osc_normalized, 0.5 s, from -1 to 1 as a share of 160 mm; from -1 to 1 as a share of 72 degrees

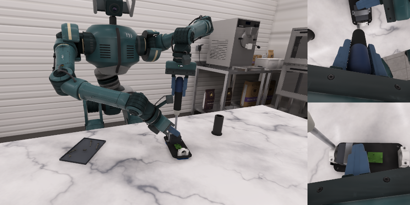R 536 125 57, 1 77 -64, 100 -1 0, 0. L 482 156 202, 1 -1 -100, -58 -82 0, 31. Base. Camera 1051 -213 373, -86 40 -31, 41 91 4

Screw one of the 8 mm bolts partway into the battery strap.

[0.002, 0.000, -0.028, 0.000, 0.000, 0.000, 1.00, 0.000, 0.001, 0.029, 0.000, 0.000, 0.000, 0.99, 0.000, 0.000, 0.000]
